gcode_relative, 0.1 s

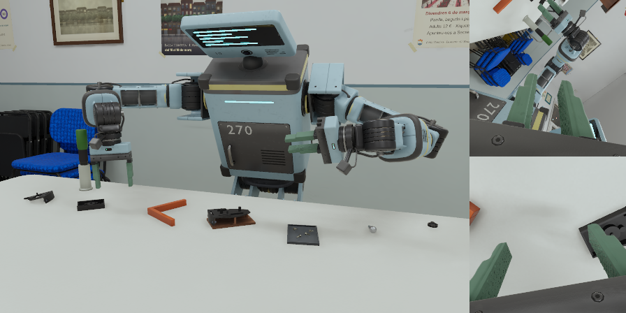R 476 -332 87, 2 6 -100, 39 -92 -4, 85. L 463 199 234, -8 -98 -15, 49 -17 85, 24. Base. Camera 1408 363 397, -93 -31 -20, -32 95 0

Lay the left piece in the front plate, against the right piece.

T1 G91 G1 X-1.1 Y-23.9 Z1.2 A1.0 B1.6 C-7.5 S84.8
